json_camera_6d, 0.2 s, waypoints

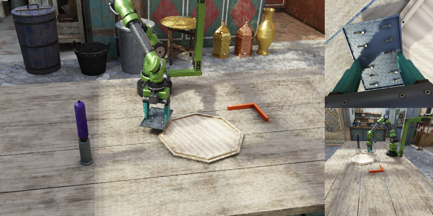R -23 31 1371, 0 87 50, 96 14 -25, 72. Camera 1527, 1 -87 -50
{"arm": {"position": [-0.023, 0.031, 1.371], "rotation": [0.284, -0.481, 0.829, 0.959, 0.140, -0.247], "gripper": 0.072}}

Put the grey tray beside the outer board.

{"arm": {"position": [-0.064, 0.038, 1.353], "rotation": [0.317, -0.475, 0.821, 0.948, 0.166, -0.271], "gripper": 0.083}}
